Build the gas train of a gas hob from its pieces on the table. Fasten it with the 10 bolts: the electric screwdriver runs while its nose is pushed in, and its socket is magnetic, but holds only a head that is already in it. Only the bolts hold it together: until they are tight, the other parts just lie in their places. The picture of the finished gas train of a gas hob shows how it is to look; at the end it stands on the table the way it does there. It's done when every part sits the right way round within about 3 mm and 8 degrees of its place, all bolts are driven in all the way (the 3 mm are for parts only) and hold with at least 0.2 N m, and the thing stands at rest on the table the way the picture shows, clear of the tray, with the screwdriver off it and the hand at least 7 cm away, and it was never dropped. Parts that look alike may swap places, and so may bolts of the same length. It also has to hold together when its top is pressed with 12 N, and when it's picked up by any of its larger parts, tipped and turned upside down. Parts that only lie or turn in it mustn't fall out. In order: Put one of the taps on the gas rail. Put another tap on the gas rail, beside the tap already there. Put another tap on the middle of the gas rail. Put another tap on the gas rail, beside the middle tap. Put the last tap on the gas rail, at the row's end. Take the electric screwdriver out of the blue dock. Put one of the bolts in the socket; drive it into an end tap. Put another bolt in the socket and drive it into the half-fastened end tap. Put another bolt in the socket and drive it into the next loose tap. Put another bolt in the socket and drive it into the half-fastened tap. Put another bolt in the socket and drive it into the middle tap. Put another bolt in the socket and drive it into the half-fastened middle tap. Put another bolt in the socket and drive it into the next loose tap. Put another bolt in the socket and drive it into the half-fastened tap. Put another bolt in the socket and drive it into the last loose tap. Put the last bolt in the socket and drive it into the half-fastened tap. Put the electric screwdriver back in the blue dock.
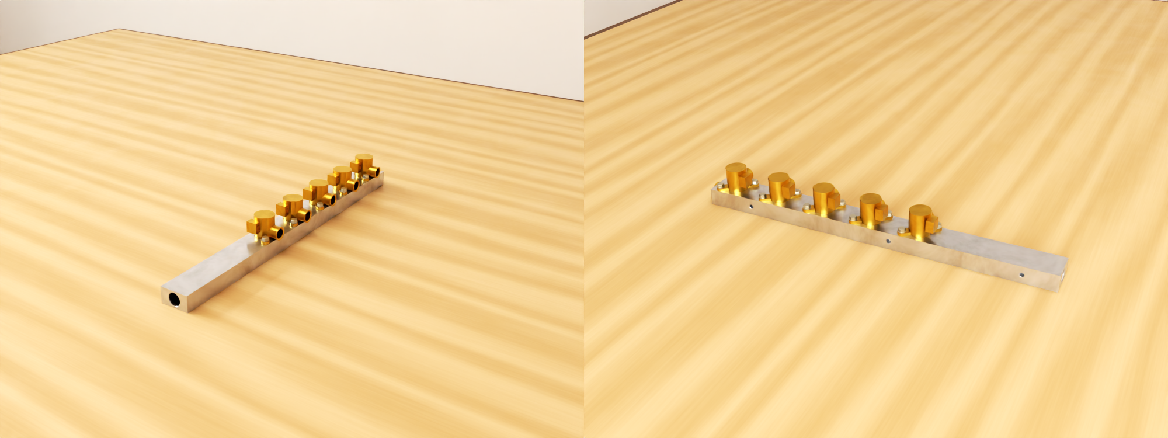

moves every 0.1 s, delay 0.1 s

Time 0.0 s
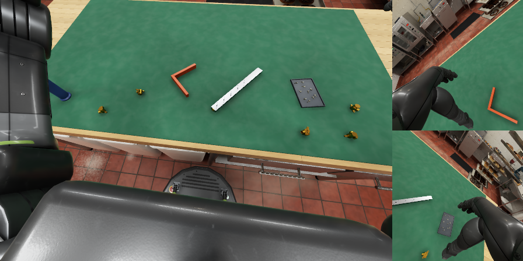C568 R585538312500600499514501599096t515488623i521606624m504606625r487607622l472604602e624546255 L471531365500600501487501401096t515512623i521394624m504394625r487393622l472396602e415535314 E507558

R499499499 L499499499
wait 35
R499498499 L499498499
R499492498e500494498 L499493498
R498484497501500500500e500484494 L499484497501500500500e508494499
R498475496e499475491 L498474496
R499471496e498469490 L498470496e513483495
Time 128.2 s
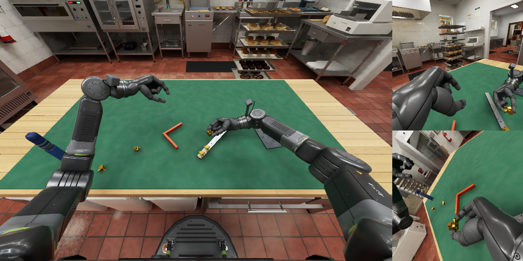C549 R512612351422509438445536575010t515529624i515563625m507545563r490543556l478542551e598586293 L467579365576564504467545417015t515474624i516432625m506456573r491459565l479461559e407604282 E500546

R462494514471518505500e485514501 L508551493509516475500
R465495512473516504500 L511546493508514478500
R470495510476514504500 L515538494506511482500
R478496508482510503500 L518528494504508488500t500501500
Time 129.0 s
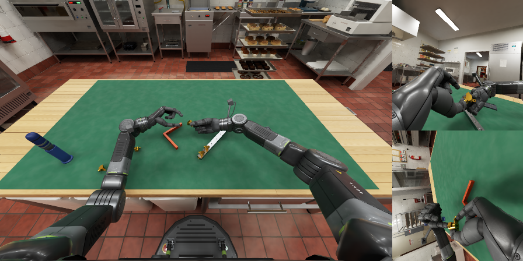C549 R493608360408477468461568562010t515529624i515563625m507545563r490543556l478542551e591590295 L480604361594532491471567432019t515477624i515430625m506456574r491460566l479461560e427617275 E500546

L510501498
L506500498e495499500
Ri501491498
L500499499
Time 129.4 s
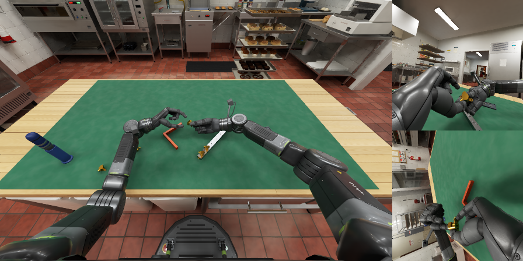C549 R492614357408478468461568562010t515529624i515563625m507545563r490543556l478542551e591595292 L482609357594532491471567432019t515477624i515430625m506456574r491460566l479461560e425622272 E500546

hold
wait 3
Rt502509498
hold
hold
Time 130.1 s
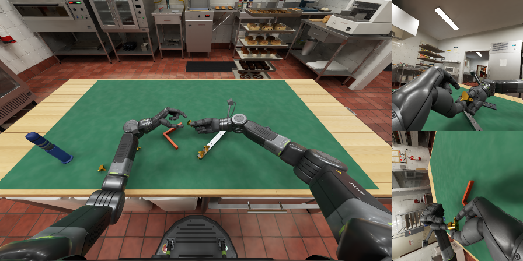C549 R492614357408478468461568562010t515529624i515563626m507545563r490543556l478542551e591595292 L482609357594532491471567432019t515477624i515430625m506456574r491460566l479461560e425622272 E500546

Rt501509498
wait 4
Rt500509498
hold
hold
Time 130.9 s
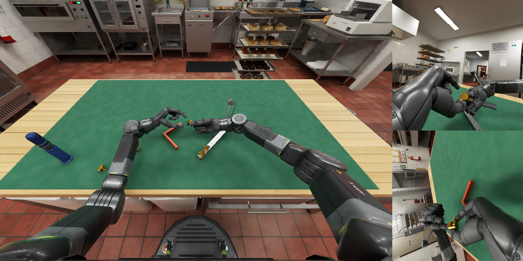C549 R492614357408478468461568562010t515529624i515563626m507545563r490543556l478542551e591595292 L482609357594532491471567432019t515477624i515430625m506456574r491460566l479461560e425622272 E500546

hold
hold
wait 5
L503500499498497501500
L506501498496494501500
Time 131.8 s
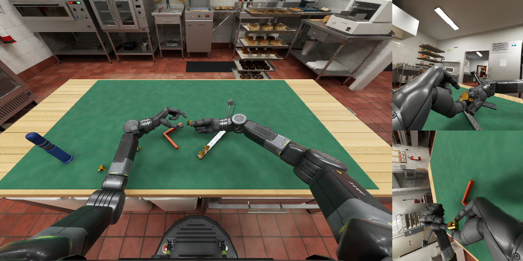C549 R492614357408478468461568562010t515529624i515563626m507545563r490543556l478542551e591595292 L482609358594532492471566431019t515477624i515430625m506456574r491460566l479461560e425623271 E500546

L510502497495492502500
L512502497495492502500
L512502498497495501500
L511503498
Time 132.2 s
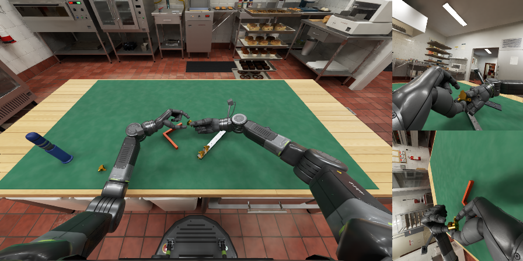C549 R492614357408478468461568562010t515529624i515563626m507545563r490543556l478542551e591595292 L487611357594534499477561424019t515477624i515430625m506456574r491460566l479461560e426625266 E500546

L508502499
L505501499
hold
L500499499
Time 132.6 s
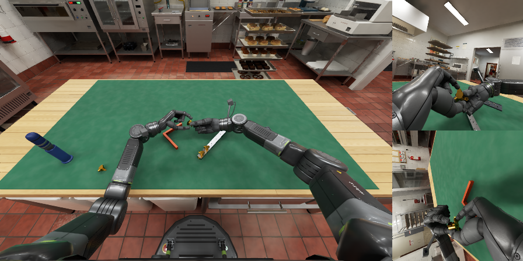C549 R492614357408478468461568562010t515529624i515563626m507545563r490543556l478542551e590595292 L489612357594534499477561424019t515477624i515430625m506456574r491460566l479461560e428626266 E500546

Lt500499500
Lt500495500i500505500
hold
Lt500495500i500505500
Lt500496500i500505500
Lt500501500i500505500
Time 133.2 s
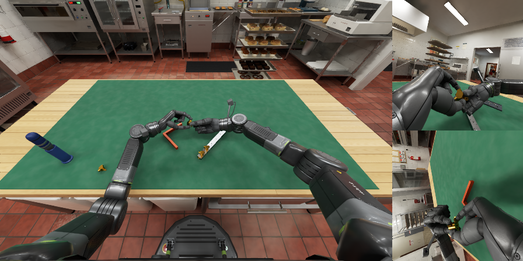C549 R492614357408478468461568562010t515529624i515563626m507545563r490543556l478542551e590595292 L489612357594534499477561424012t515472624i515435625m506456574r491460566l479461560e428626266 E500546

Lt500499499i500502499
Lt501494498i501505498m500500498r499500499l500500499
Lt501489498i501507498m500500497r500500497l500500497
R500498499 Lt501490498i501507498r500500497l501500497
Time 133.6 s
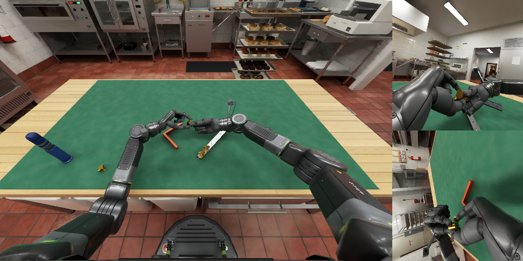C549 R492614357408478468461568562010t514529624i515564626m507545563r490543556l478542551e591595292 L489612357594534499477561424011t515472624i515437625m506456574r490460565l479461559e428626266 E500546

Lt501492498m500500497r500500497
Li501508498m500500497r500500497l501499498
Lm500500497l500500498
Lt500492498m500500497r500500497l500500498
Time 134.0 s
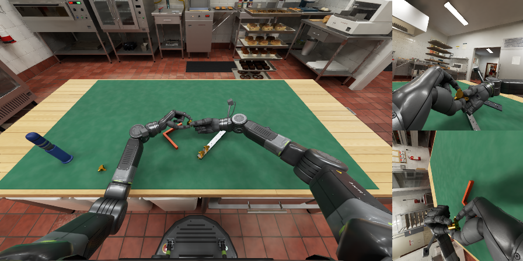C549 R492613357408478468461568562010t514529624i515564626m507545563r490543556l478542551e591595292 L489612357594534499477561424010t515471624i515436625m506456570r490460562l479460556e428626266 E500546

Lm500500497r500500497l500500498
Lm500500497l500499498
Lm500500497r500499498l500499498
Rt502509497 Lm500500497l500499498
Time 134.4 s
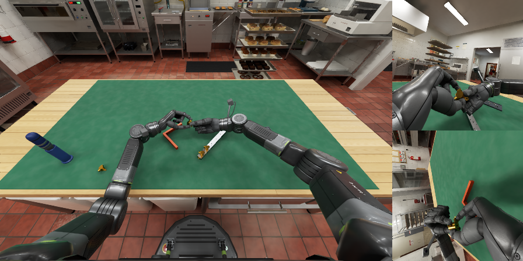C549 R492613357408478468461568562010t514529624i515564626m507545563r490543556l478542551e591595292 L489612357594534499477561424010t515471624i515437625m506456566r491460558l479460553e428626266 E500546

Lm500500497
Lm500499498r499499499l500499499
Rt501508498 Ll500499499
R500499499t501506499i501493498 Lr499499499
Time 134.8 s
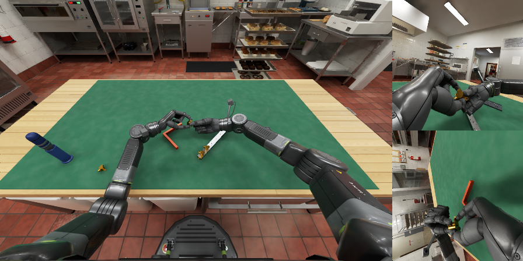C549 R492613357408478468461568562010t515529624i515564626m507545563r490543556l478542551e591595292 L489612357594534499477561424010t515471624i515436625m506455563r490459557l478458551e428626266 E500546

Rt500502500i500498500 Lr500498499
Rt500499500i500501500
Ri500501500
Rt500498500i500502500
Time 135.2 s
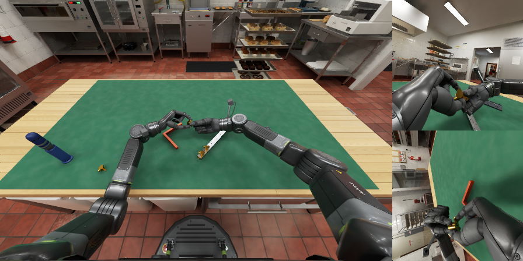C549 R492613357408478468461568562012t515528624i515565626m507545563r490543556l478542551e591595292 L489612357594534499477561424010t515471624i515436625m506455563r490457556l478458551e428626266 E500546

Rt500498500i500502500
Rt500496500i500506500m500500502r500499501l500499501
Ri500504499m500501504r500497503
Rt500498500i500502499m500500506r500498506l500498505
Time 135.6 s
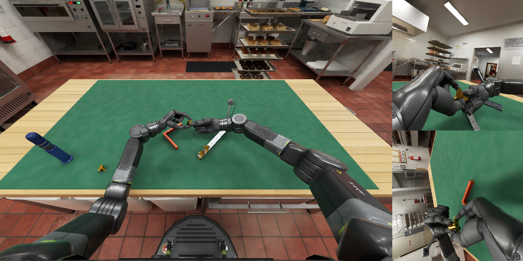C549 R492613357408478468461568562017t515525624i515569626m507545564r490542556l478541551e591595292 L489612357594534499477561424010t515471624i515436625m506455563r490457556l478458551e428626266 E500546

Rm499500506r500499504l501499504
Rm499499505r500500503l501498504
Rr500501504l501499503
Rm500500502
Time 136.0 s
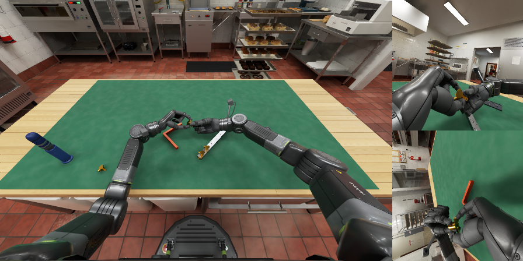C549 R492613357408478468461568562018t514524624i515570625m506544571r490540562l479539557e591595292 L489612357594534499477561424010t515471624i515436625m506455563r490457556l478458551e428626266 E500546

R502499500m500500502r500501503l500500502
R504500500r500500502
R509502502l500500501
R514503504m500500501r500499501
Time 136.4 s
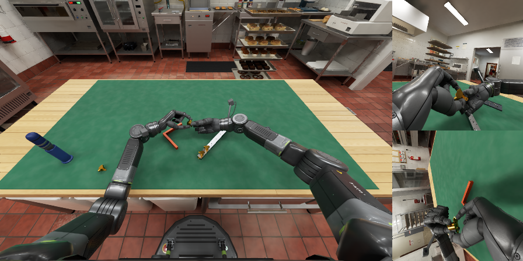C549 R494614357408478468461568562018t514524624i515570625m506544573r490541566l479539559e591595292 L489612357594534499477561424010t515471624i515436625m506455563r490457556l478458551e428626266 E500546

R521503506502499498500
R525503506505498495500
R525501505509496490500m500500501
R525500503513494486500 Lt501493499
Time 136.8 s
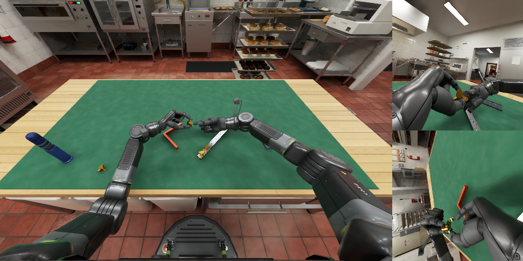C549 R502616359408483465463567564018t514524624i515570625m506544574r490540566l479539559e592594291 L489612357594534499477561424010t515471624i515436625m506455563r490457556l478458551e428626266 E500546

R523497501517492481500
R521496499520491477500 L500499499499500501500
R518494497521490475500 L504500498499500504500t502492498i501507498
R518495496522490475500e514467505 L508503498500501508500
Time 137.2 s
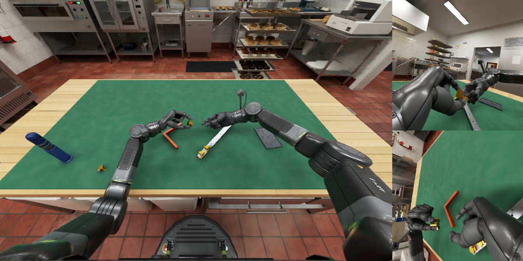C549 R511617360412518455473559576018t514524624i515570625m506544574r490540566l479539559e598585293 L489612357594535498476560424011t515471624i515437625m506455563r490457556l478458551e427626266 E500546

R518495496522489475500 L515506497500503514500
R519494497522489474500 L521508497499505521500t501492498
R517495496522490475500 L528511496498506527500
R516495495522490475500 L533513495498506531500
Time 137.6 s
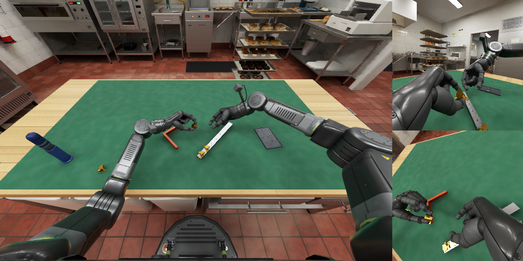C549 R522614360436564457479539590018t514524624i515570625m506544574r490540566l479539559e606567295 L499613357580559492456549425010t515471624i515437625m506455563r490457556l478458551e425618274 E500546

R516496494522490475500 L536516494498506533500
R516496495522489475500 L536517494498506533500
R517497494522489475500 L535519495498506533500
R516498493521490475500e507481497 L532520496499506530500t500492498
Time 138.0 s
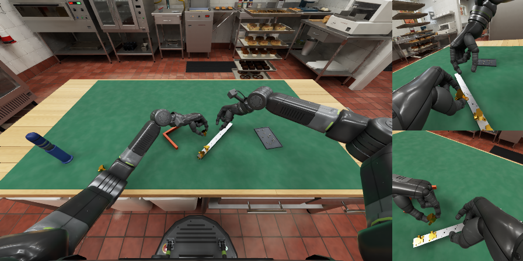C549 R530614359469591474475518595018t514524624i515570625m506544574r490540566l479539559e610558294 L512622355545588484433521429010t516471624i515437625m506455563r490457556l478458551e429609287 E500546

R514498493520491477500 L525521496500505524500
R511499494517492481500 L518522496500503517500
R508498495512494486500 L510520497500502510500
R505499496508496490500 L505518498500501505500
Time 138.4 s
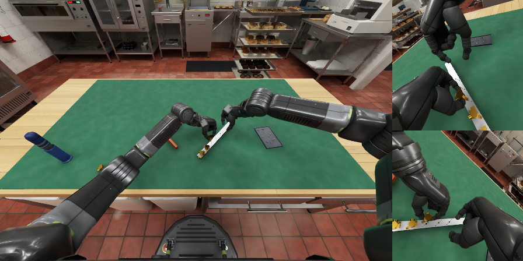C550 R535617356496600496467503594018t514524624i515570625m506544574r490540566l479539559e610556291 L518634352520596482426502432010t515471624i515437625m506455563r490457556l478458551e436606293 E500546

R502499498504498495500 L500513499
L499508499500500500500
L499503499
hold
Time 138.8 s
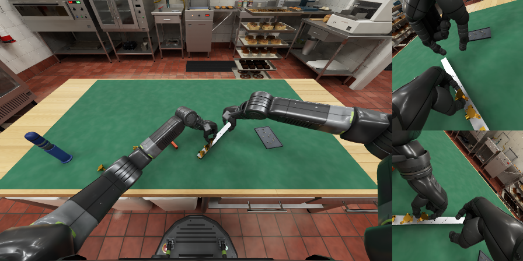C550 R536617356501600499465501594018t514524624i515570625m506544574r490540566l479539559e610556291 L518638352518597481426501433010t515471624i515437625m506455563r490457556l478458551e437607292 E500546

hold
hold
hold
hold
hold
hold
hold
Lt501492498
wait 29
L500501500499499499500
L500503500499497499500
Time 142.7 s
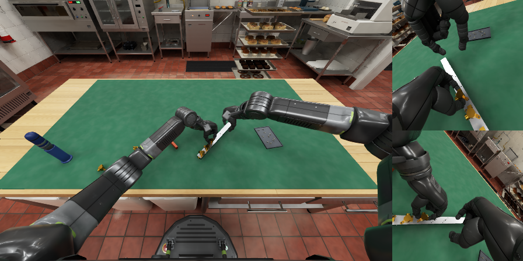C550 R536617356500600499465501594018t514524624i515570625m506544574r490540566l479539559e610556291 L518638352518597481426501432010t515471624i515437625m506455563r490457556l478458551e437608292 E500546

L500504499
L500502499
L500502499
L500502499
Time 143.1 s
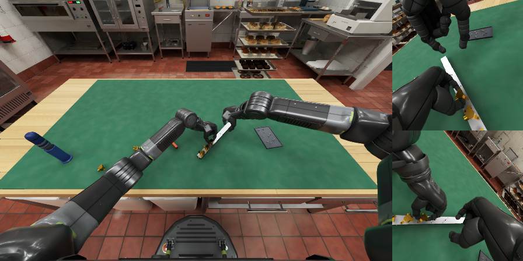C550 R536617356500600499465501594018t514524624i515570625m506544574r490540566l479539559e610556291 L518640352519596481428501431010t515471624i515437625m506455563r490457556l478458551e438608291 E500546

L499503499
L499502499
L499502499
L499502499
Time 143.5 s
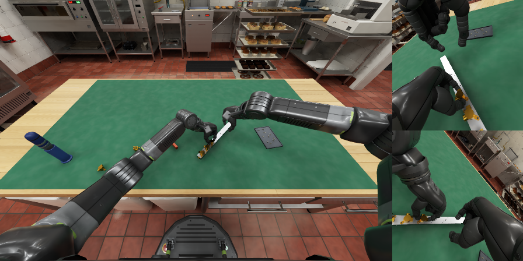C550 R536617356500600499465501594018t514524624i515570625m506544574r490540566l479539559e610556291 L519641352519596481428501431010t515471624i515437625m506455563r490457556l478458551e438609291 E500546

L499502499
hold
L499499499
Lt501493498
hold
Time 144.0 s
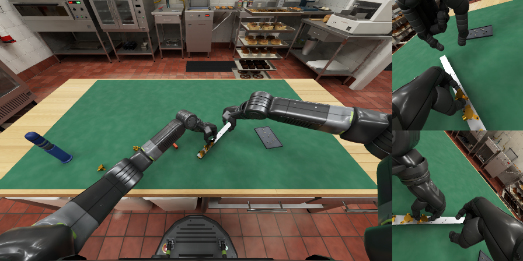C550 R536617356500600499465501594018t514524624i515570625m506544574r490540566l479539559e610556291 L519642353519596481428501431010t516471624i515437625m506455563r490457556l478458551e438609291 E500546

hold
L499499499
hold
Lt500496499i500505499
Lt500499500i500501500
Lt500501500i500499500
Lt500502500i500498500
Lt500502500i500498500
Lt500503500i500498500
Lt500502500i500498500m500500501
Li500498500
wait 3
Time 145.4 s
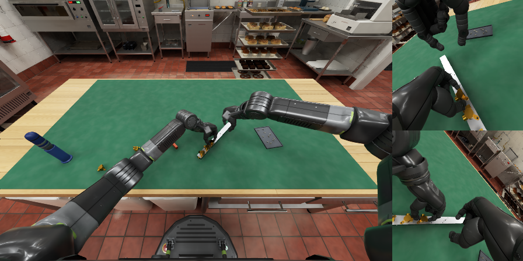C550 R536617356500600499465501594018t514524624i515570625m506544574r490540566l479539559e610556291 L519642352519596481428501431016t515475624i515432625m506455563r490457556l478458551e438609291 E500546

L499496500r500500501l500500501
L499493500m500501505r500502504l500502504
L498487501m500502507r500501503l500501503
L497483501i500499500m500502508r500502506l501502505
L496480502m500500505r500500504l500500503
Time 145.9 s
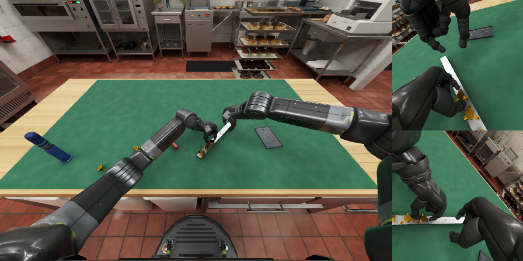C550 R536617356500600499465501594018t514524624i515570625m506544574r490540566l479539559e610556291 L518639353519596481428501431016t515475624i515432625m507456568r490459559l478460554e438608291 E500546

L497481502m500500502r500500504l500500503
L497484502m500500502r500500502l500500502
L498489501m500500502r500500502
Lr500501502l501501502
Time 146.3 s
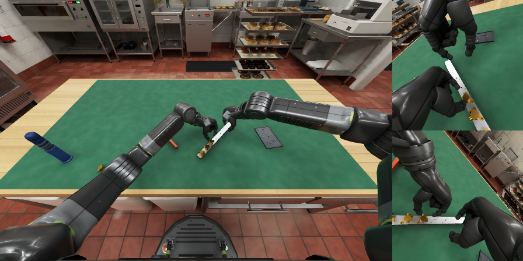C550 R536617356500600499465501594018t514524624i515570625m506544574r490540566l479539559e610556291 L517632354519596481428501431016t515475624i515431625m507457573r490459564l478460558e437605294 E500546

L499497499
hold
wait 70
L498499499
L493499497500498500500
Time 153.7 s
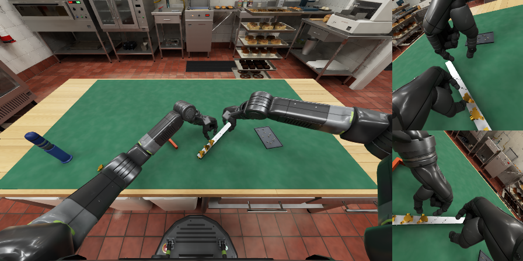C550 R536617356500600499465501594018t514524624i515570625m506544574r490540566l479539559e610556291 L517631354519596481428501431016t515475624i515431625m507457574r490460566l479461559e437605294 E500546

L485499495500496499500
L474498491500493499500
L464498489500491498500t500501500
L455499486500488498500
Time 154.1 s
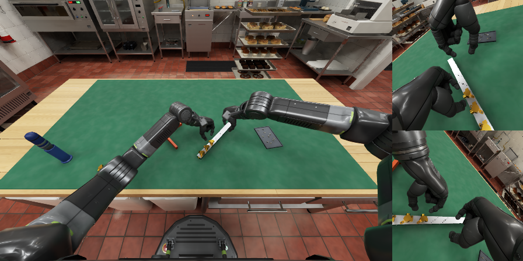C550 R536617356500600499465501594018t514524624i515570625m506544574r490540566l479539559e610556291 L510631352521596483433501426016t515475624i515431625m507457574r490460566l479461559e428609289 E500546

L449499485499486498500
L445498484499485499500
L446498484499486498500
L446499484500486498500
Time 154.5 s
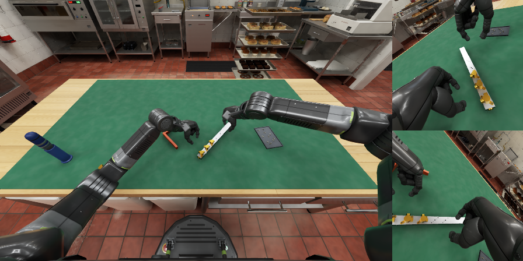C550 R536617356500600499465501594018t514524624i515570625m506544574r490540566l479539559e611556291 L493631347526595486446503416017t515476624i515431625m507457574r490460566l479461559e416612281 E500546

L445500484500485498500
L445500484499485498500
L446501483499486498500
L449500483499486498500
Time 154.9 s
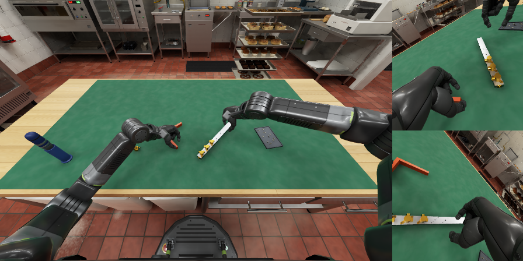C550 R536617356500600499465501594018t514524624i515570625m506544574r490540566l479539559e611556291 L469631340532594493468504405017t515476624i515431625m507457574r490460566l479461559e397613262 E500546

L449499483499485499500
L450497485499486499500
L448497486500486498500
L448498484500485498500
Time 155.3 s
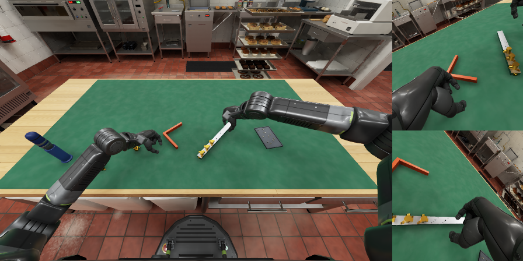C549 R537612359501600499466501594018t514524624i515570625m506544574r490540566l479539559e611551294 L449625337535594499487503401017t515476624i515431625m507457574r490460566l479461559e385603250 E500546

L447499483499485498500t500501500
L449499483499486498500
L448499483499485499500
L449499483500485499500
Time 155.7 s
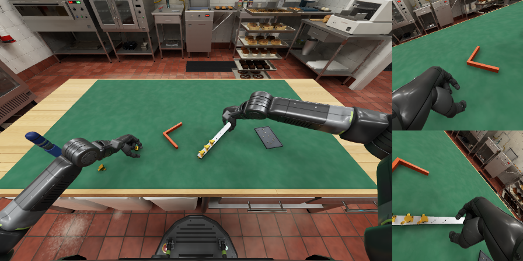C549 R537612359501600499466501594018t514524624i515570625m506544574r490540566l479539559e611551294 L428625331538592506508503400018t515476624i515431625m507457574r490460566l479461559e376594233 E500546

L448498482500485499500i500499500e495486460
L447499481499486498500
L449499481499486498500
L449501484499486499500
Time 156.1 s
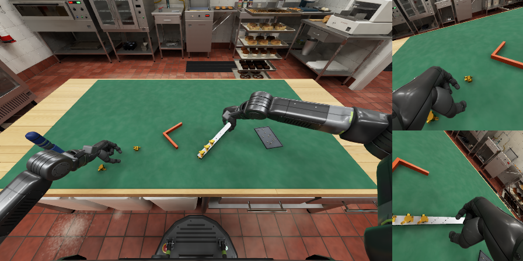C549 R537612359501600499466501594018t514524624i515570625m506544574r490540566l479539559e612551294 L407625324538591513528502404018t515476624i515430625m507457574r490460566l479461559e375590217 E500546

L453503486499486499500
L461508489499489499500
L471512491500492499500
L483515495500495500500
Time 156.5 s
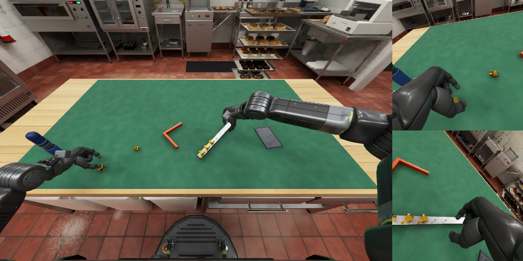C549 R537612359501600499466501594018t514524624i515570625m506544574r490540566l479539559e612551294 L389627319537591519544501410018t515476624i515430625m507457574r490460566l479461559e379591209 E500546

L492516498500497500500
L498513500
L500509500
hold
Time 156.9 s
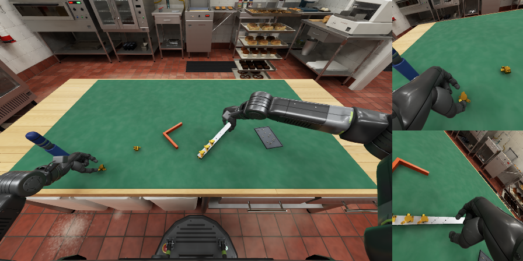C549 R537612359501600499466501594018t514524624i515570625m506544574r490540566l479539559e612551294 L386633318537591521547501412018t515476624i515430625m507457574r490460566l479461559e380593208 E500546

hold
hold
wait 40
L501500500
L501503501
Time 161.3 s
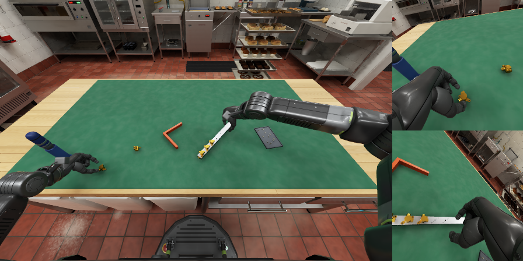C549 R537612359501600499466501594018t514524624i515570625m506544574r490540566l479539559e612551294 L386634318537591521547501412018t515476624i515430625m507457574r490460566l479461559e380594208 E500546

L501506502
L502509502
L503510502
L503510502
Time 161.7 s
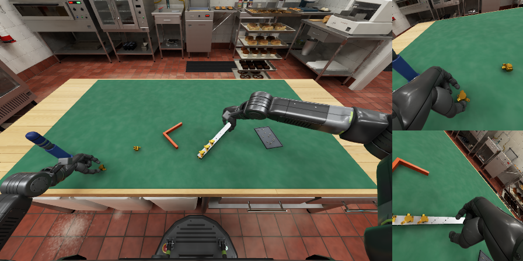C549 R537612359501600499466501594018t514524624i515570625m506544574r490540566l479539559e612551294 L386637319537591521547501412018t515476624i515430625m507457574r490460566l479461559e381595209 E500546

L502508502
L503506501
hold
hold
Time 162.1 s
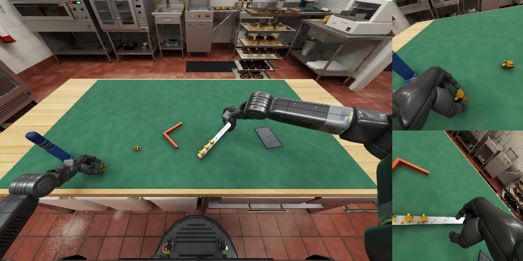C549 R537612359501600499466501594018t514524624i515570625m506544574r490540566l479539559e612551294 L387640319537591521547501412018t515476624i515430625m507457574r490460566l479461559e382596210 E500546

L501499500
Lt500496500i500505500
hold
Lt500496500i500505500
Lt500496500i500506500
